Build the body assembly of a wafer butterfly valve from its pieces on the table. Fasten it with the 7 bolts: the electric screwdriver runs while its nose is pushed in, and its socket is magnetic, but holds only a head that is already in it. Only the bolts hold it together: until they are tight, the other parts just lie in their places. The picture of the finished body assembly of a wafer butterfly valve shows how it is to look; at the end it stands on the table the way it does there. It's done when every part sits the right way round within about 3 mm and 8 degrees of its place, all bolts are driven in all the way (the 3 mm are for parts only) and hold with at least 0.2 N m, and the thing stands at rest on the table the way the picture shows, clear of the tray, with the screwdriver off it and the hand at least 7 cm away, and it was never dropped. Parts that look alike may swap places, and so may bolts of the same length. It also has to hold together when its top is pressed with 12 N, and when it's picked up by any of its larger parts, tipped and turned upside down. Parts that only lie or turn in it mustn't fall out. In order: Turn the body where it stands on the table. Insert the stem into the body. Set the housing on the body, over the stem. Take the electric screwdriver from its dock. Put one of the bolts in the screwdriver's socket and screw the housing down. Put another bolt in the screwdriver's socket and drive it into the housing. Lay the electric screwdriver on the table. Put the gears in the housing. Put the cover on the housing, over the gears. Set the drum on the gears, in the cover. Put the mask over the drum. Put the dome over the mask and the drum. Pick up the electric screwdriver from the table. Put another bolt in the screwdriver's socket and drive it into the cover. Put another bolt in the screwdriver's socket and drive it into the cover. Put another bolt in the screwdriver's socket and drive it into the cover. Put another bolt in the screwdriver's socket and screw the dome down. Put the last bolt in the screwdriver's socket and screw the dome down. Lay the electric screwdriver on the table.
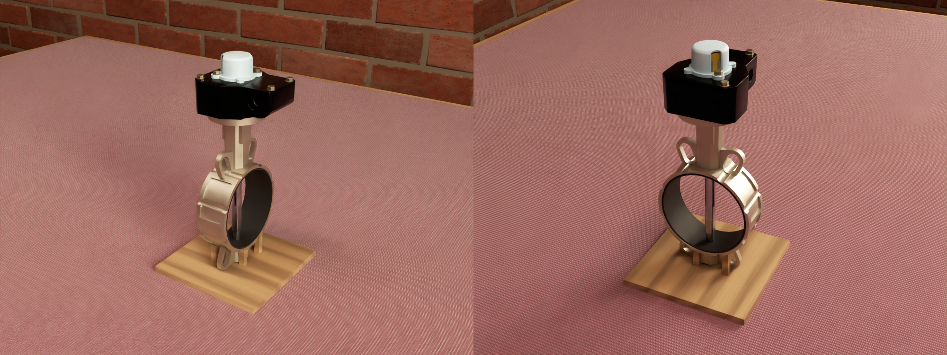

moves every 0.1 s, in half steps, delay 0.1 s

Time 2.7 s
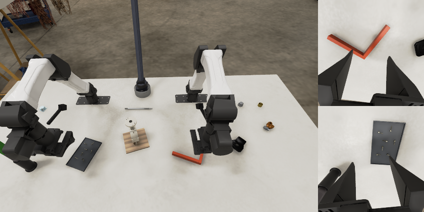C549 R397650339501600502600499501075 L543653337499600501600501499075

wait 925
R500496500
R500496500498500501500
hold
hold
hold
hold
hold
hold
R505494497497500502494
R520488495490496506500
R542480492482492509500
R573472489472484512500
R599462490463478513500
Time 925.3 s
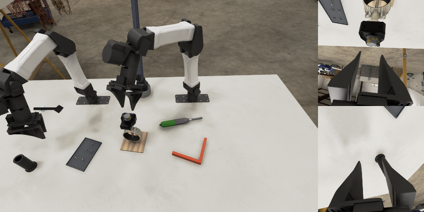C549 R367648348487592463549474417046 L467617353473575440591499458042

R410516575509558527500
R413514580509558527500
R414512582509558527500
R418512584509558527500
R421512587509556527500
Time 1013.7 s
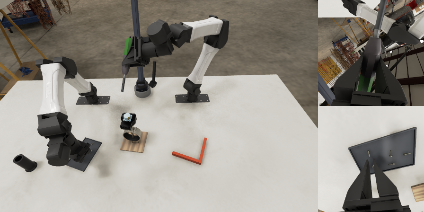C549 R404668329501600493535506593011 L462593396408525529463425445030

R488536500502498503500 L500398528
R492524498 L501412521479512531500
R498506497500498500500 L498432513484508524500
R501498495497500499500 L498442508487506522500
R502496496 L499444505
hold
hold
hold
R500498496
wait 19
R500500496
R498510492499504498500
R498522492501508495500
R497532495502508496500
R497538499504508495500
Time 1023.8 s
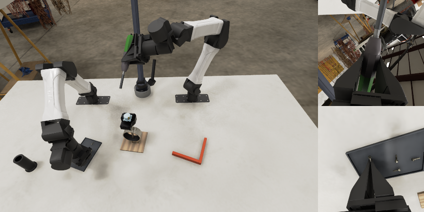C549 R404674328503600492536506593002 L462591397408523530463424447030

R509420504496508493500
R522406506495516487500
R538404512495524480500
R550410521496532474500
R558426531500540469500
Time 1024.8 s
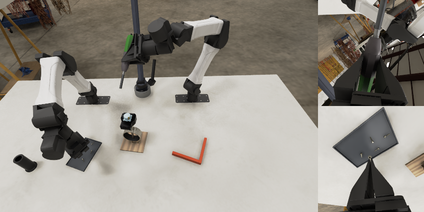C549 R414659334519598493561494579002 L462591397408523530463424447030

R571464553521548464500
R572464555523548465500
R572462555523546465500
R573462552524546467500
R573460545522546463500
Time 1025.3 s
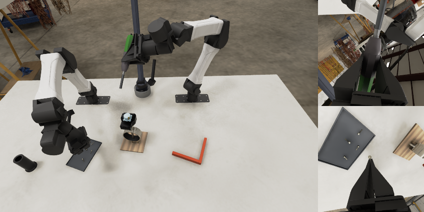C549 R422656339532595495575478562002 L462591397408523530463424447030

R573458536521544464500
R571456537523544465500
R572454539526542466500
R571452541530542464500
R571450544532540464500
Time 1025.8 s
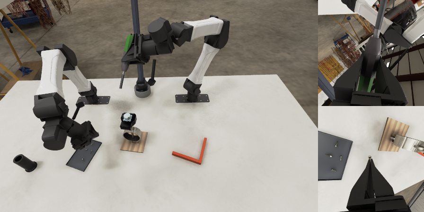C549 R433651346547588497582457537002 L462591397408523530463424447030

R568448543533540466500
R565446543535538465500
R563442544536536467500
R563440544538536466500
R561436543539534467500
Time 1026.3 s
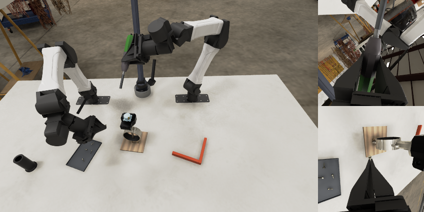C549 R440645352559581502580441512002 L462591397408523530463424447030

R559434544542534468500
R556432543542532468500
R554430544544530469500
R551428546544528469500
R548428546545526471500
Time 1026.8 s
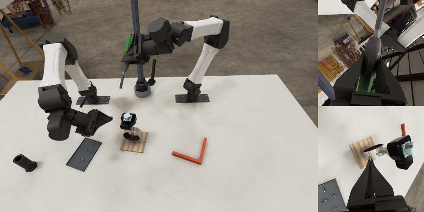C549 R449636358572569507569430481002 L462591397408523530463424447030

R539432546543522474500
R533438543541518478500
R527444542540516481500
R525446546539514484500
R525442553542514484500
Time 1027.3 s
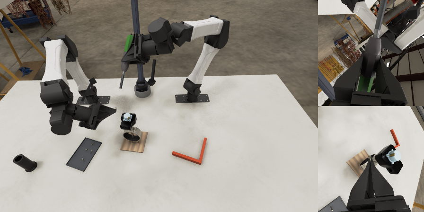C549 R454628363580559511558429459002 L462591397408523530463424447030

R528434558541512483500
R527432561535510484500
R523434558529508485500
R517442555
R513452548
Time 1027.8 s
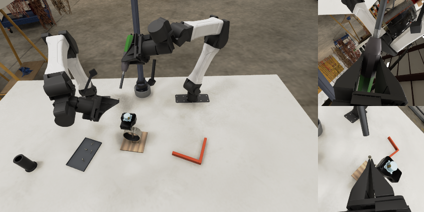C549 R458619371584552514550433445002 L462591397408523530463424447030

R510462540
R507472535511500496500
R506480529
R503486521507498496500
R502492511503500498500
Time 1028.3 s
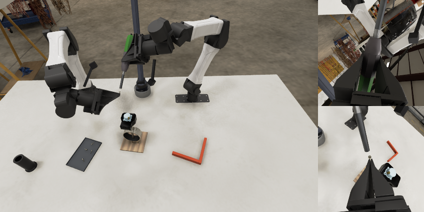C549 R459614374585550514548434443002 L462591397408523530463424447030

R499496503499500498500
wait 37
R500494504
R498492513503500498500
R498490520507498496500
R499488526
R503488528510498497500
R503486528
R503484528
R504484526
R504484526
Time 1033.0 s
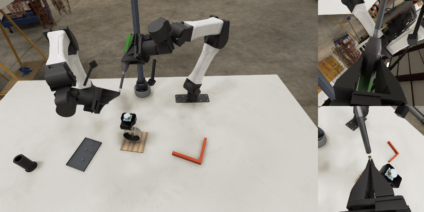C549 R459614376585550515548435442002 L462591397408523530463424447030

R503486524
R503484524507498496500
R503484524508496493500
R503482524
R503484524
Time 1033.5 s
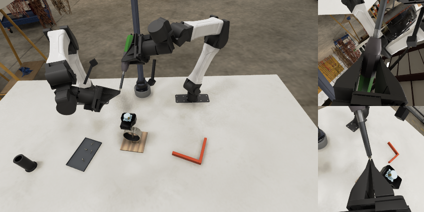C549 R459613377586549515548435442002 L462591397408523530463424447030

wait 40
R502490515506498494500 L498448504486504520500
R502496508505500497500 L496454498487500517500
R505496509 L497460490488498514500
R508492514506496494500 L496466486488496512500
R510490517 L497470483488494512500
hold
R510490517504496495500
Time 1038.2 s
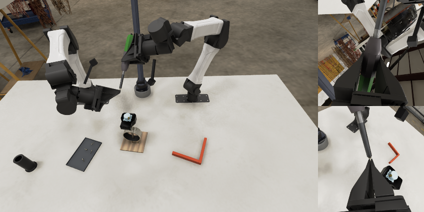C549 R459613377586549516548435441002 L462591397408523531463424447030

R506490515501500497500
R506490515498504501500
R505490513496506505500
R505484513491510508500
R506474510486512511500
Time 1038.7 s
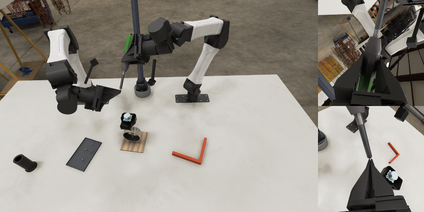C549 R460612377585550515548435440001 L462591396407523530463424446030

R505468509485512509500
R504466511485510506500
R505464513
R505464513491504496500
R508462516 L495470484488494512500
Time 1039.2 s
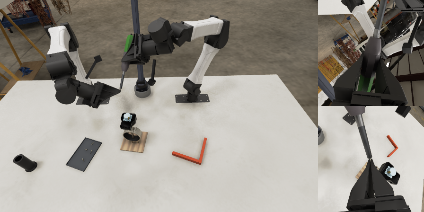C549 R459612377582557505549435442002 L462591396408523530463424446030

R508458521494496490500 L495476480489492509500
R510456524495494487500 L495482475490490506500
R510454529498492485500 L495486473491488505500
R511454531 L495488473492486507500
L495488473494484510500
L494486474497480514500
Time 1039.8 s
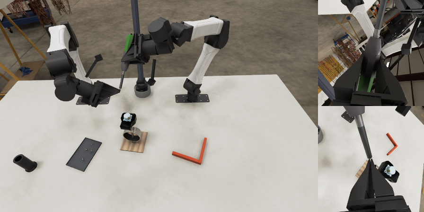C549 R459611377581558502548435441002 L462591396407523530464424446030

L494486474497478518500
L494486474498474520500
L495484473501472521500
L495484473502470522500
L497482472505468525500
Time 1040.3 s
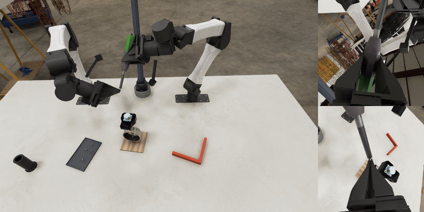C549 R459611377581558502548435441001 L462591396405517525472422444030

L497482472506468526500
L499482470507466528500
L500482472509466527500
L500482472509466527500
L501482474509466527500
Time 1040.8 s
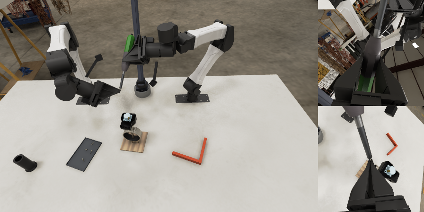C549 R459611377581558502548435441001 L462591396402507517485422439030

L502484473509468527500
L505484474509468527500
L506486475511470526500
L506486475510472524500
L506488475511474522500
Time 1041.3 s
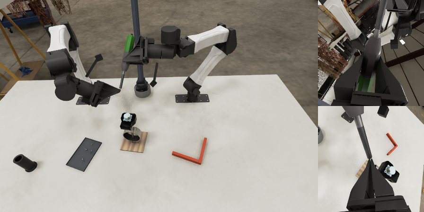C549 R459611377581558502548435441002 L463590396400494505501424435030

R508460525496492486500 L508482479508478521500
R507466519496494489500 L509472488503484521500
R505472513493496492500 L510460494500490523500
R504480507492498495500 L513446502495494524500
R504482502492498498500 L512440504494496525500
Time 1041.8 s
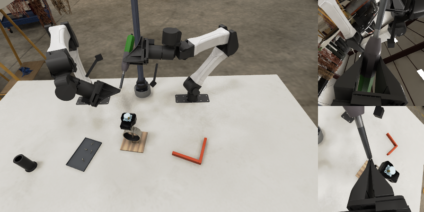C549 R459611377581559502548435441001 L463590396401487500509427433030

L512440504
hold
hold
hold
hold
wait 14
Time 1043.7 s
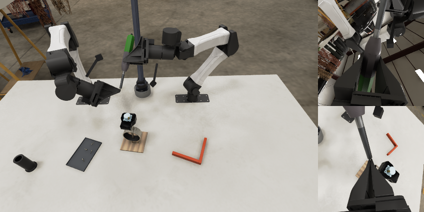C549 R459611377581559502549435441001 L463589396401487499511427432030

hold
hold
hold
hold
hold
hold
L513442506
hold
hold
hold
hold
hold
hold
hold
hold
hold
hold
hold
hold
hold
hold
L513442506
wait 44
R501488502493500497513
R498496501499500498500
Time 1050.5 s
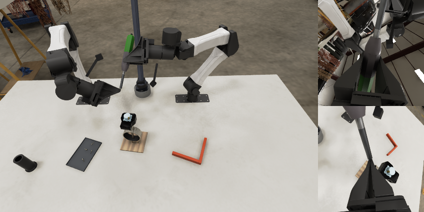C549 R460611377581559502549435442001 L463589396401487498511427432030

R497500499502500499500
R499500498500500500500
R492500495
R480498486499500498500
R465498477
R454502467
R455502464499498498500
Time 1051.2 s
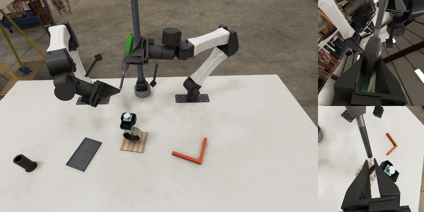C549 R458611376581559502549435442014 L463589396401487498511427432030

R462500471
R472498480501494497500
R480496486
R487494489501494497500
hold
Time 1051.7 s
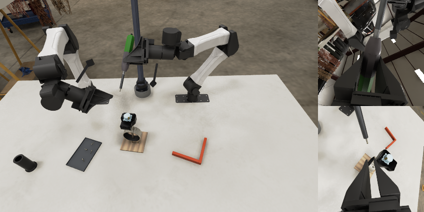C549 R451613369580560500549436441014 L463589396401487498511427432030

hold
hold
hold
hold
hold
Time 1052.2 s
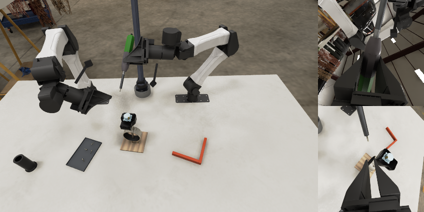C549 R450614369579561502550436441014 L463589396401487498511427432030

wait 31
R501490495500498496495 L513438506
R505498485489496502500 L515430505489500525500
R513508476478492506497 L516420504488498526500
R519510465468488510500 L515418505
R522512454460486510500 L515418505488500526500
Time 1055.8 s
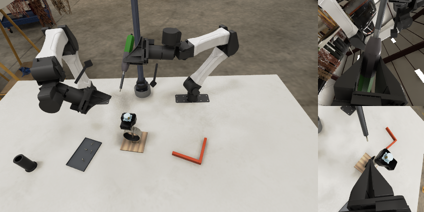C549 R450614369579561502551436442001 L463590396401487498511427432030

R527510447452482513500 L512414493493498523500
R529508439446482511500 L509408476501496521500
R531506435443482513500 L505400450510490517500
R533506431440482513500 L503390424518484515500
R534506428438482514500 L504386405524480513500
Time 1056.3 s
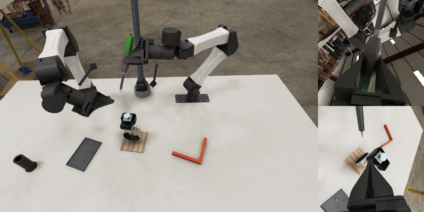C549 R454615363577564496558429461001 L463589393401488496511429430030

R535504426438482514500 L507390398529480513500
R537502422438482514500 L507400395533480513500
R537500422438484514500 L510412396535480512500
R537500422440486513500 L513420401538482512500
R537502425443486513500 L517424404538482512500
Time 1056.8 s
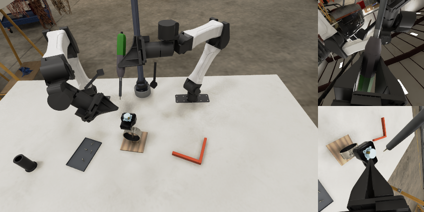C549 R459616355574566486564425485001 L462581375402492480521442421030

R532516432450488514500 L521426406539484514500
R527532440459490513500 L523426409540486516500
R520538451468492510500 L521432415539488519500
R514538461476496507500 L517438420540490520500
R507526477481498504500 L514450426540492520500
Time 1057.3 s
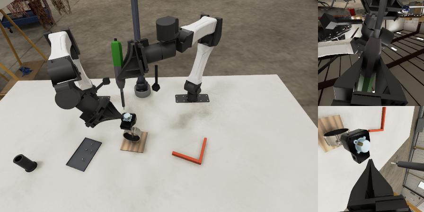C549 R465617346571565474569428510001 L466578353407502464533468411030

R502514492485498502500 L511458433540494520500
R500506500487498501500 L509468437537494520500
R501500502488498500500 L507476442533496520500
R501496502493498500500 L500492453523498519500
R500494500496500498500 L494508462513500518500
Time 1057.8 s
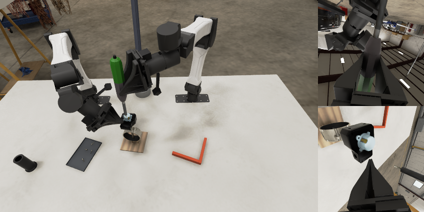C549 R465621343570565471570430514001 L468581340409509459541493409030

R500494500499500498500 L490508476
L490502487493504516500
L498478501486504515500
L506446510478504518500
L507426512
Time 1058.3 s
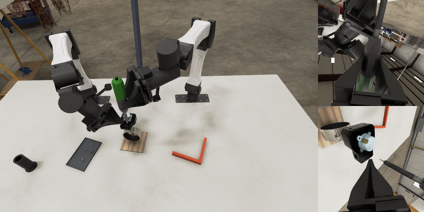C549 R465621343570564470570430514001 L468592335410515458543510410030

L506420510
L502422508474502518500
L499426505474502515500
L498428504476502514500
hold
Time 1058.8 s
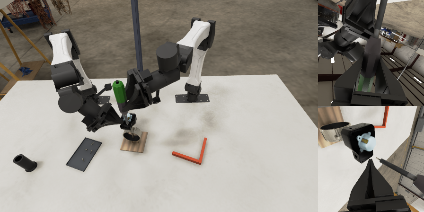C549 R465621343570564470570430514001 L468593335410514459543510410030

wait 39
R505498501
R511506503496496498500 L499428503478502513500
R512512504
R509516504496494500500
R508520505496494500500
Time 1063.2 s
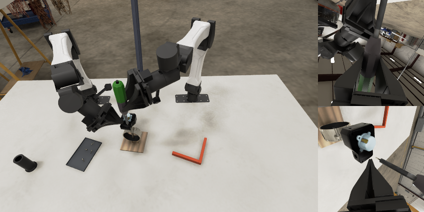C549 R465621343571564470570430514001 L468593335410514459543510410030

R508516505
R505516504496496500500 L500426504477502516500
R503518505498496501500 L502424511474502518500
R501520506500496504500 L503428512
R498524508501498506500 L503432512
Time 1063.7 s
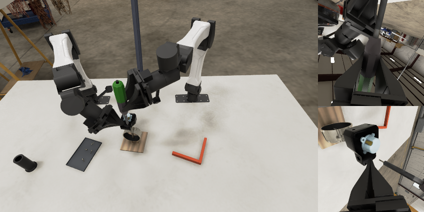C549 R465624343571565471570430515001 L468593335410514459543510410030

R494532510505498509500 L504434514
R491542512507500512500 L504430514
R488550514509500515500 L502426511475502517500
R482560517514500520500 L500426504476502514500
R481564518 L499426503
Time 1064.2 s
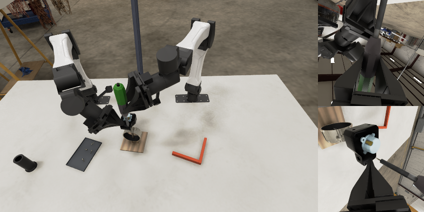C549 R465624343571565471570430515000 L468595335410514459543510410030

hold
R480560517514502520500
R478556513517504520500
R476554514
hold
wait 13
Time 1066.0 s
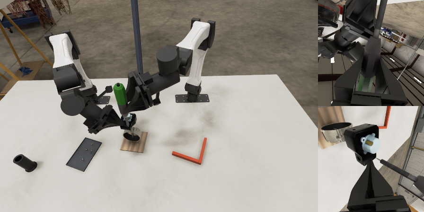C549 R465625343570565471570430514000 L468595335410514459543510410030

hold
hold
hold
hold
hold
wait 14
